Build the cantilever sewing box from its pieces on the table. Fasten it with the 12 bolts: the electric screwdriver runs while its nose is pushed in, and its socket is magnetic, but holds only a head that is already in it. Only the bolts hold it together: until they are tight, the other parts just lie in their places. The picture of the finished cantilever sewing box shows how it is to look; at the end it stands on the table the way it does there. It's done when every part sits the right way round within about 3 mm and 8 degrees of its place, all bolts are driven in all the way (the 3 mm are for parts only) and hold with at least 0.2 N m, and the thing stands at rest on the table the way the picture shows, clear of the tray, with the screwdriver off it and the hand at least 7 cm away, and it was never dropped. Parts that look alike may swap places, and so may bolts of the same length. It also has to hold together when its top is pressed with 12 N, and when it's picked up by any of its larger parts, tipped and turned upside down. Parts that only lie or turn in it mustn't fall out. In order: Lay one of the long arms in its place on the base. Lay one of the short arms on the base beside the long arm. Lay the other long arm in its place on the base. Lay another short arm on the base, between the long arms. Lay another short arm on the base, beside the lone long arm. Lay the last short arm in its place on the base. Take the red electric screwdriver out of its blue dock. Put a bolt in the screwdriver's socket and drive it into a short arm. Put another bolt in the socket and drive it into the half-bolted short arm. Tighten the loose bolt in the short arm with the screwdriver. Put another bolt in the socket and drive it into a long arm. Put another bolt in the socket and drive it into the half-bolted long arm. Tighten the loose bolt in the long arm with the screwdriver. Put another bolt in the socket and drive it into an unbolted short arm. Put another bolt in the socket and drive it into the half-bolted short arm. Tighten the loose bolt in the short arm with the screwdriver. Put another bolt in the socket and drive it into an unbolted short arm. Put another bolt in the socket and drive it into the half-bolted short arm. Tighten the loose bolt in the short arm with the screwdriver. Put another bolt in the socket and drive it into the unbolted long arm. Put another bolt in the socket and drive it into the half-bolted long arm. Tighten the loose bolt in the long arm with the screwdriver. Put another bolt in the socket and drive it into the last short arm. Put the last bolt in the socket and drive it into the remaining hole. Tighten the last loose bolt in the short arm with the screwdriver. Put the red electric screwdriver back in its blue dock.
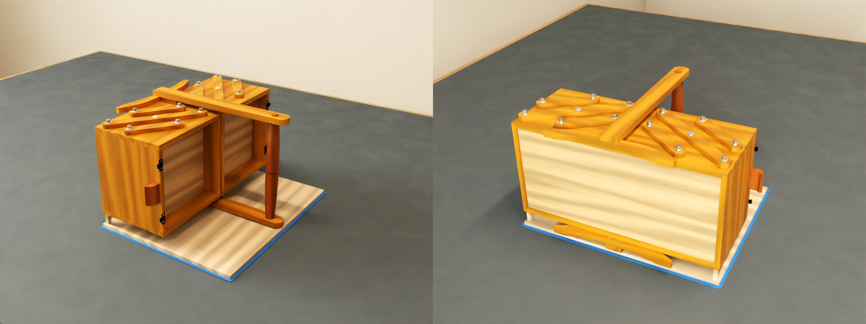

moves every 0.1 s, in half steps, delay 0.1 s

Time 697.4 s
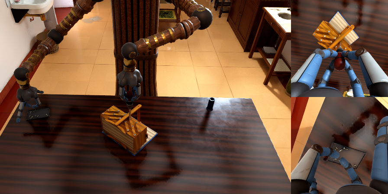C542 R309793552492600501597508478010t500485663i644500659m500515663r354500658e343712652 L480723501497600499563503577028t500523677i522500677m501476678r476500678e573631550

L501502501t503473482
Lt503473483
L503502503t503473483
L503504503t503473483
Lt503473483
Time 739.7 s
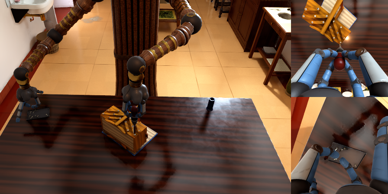C542 R309794552492600501597508478010t500485663i644500659m500515663r354500658e342711652 L488722470496600500576503565028t500523678i522500677m500476678r476500678e560637548

Lt501471481e486498498
Re497508492 Lt501471481
Lt501471481m499541471e486496498
Re497508492 Lt501471481
Lt501471481e486498498
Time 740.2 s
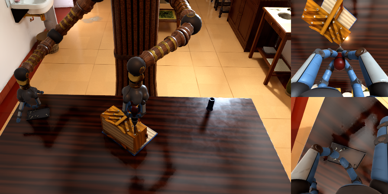C542 R309793552492600501597508478010t500485663i644500659m500515663r354500658e342712652 L488721470496600500576503565028t500523678i522500677m500476678r476500678e560637548

Lt501471481
Lt501471481m500541471
Lt501471481
Lt501471481
Lt501471481
Lt501471481
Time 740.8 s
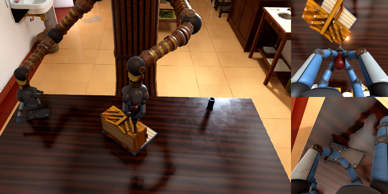C542 R309794552492600501597508478010t500485663i644500659m500515663r354500658e342711652 L488721470496600500576503565028t500523678i522500677m500476678r476500678e560637548

Lt501471481
Lt501471481
Lt501471481
Lt501471481
Lt501471481
Lt501471481
Lt501471481
Lt501471481
Lt501471481
Lt501471481
Lt501471481
Lt501471481
Lt501471481i463502473
Lt501471481
Lt501471480
Lt501471480
hold
Lt501471481
Lt501471481
Lt501471481
Lt501471481
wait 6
Lm501542470
Rt500501500i502500498m500499500 Lr538499475
R502508504t500502499i501500499m500497498r501500501
R505522507501500501500t500501500i503500497m501500500r500500499 Lt501471481
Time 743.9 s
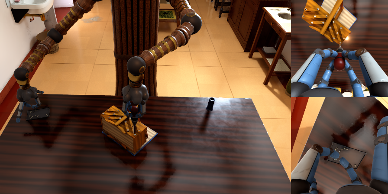C542 R309794552492600501597508478009t500486663i644500660m500514663r354500658e342711652 L488721470496600500576503565028t500523677i522500677m501476678r476500678e560636548

R506530508m501500500r500500499 Lt501471481m500542470
R507532510r499500499 Lt501471481
R506532508500502500500 Lt501471481
R505528507 Lt501471481
R504520504 Lt501471481
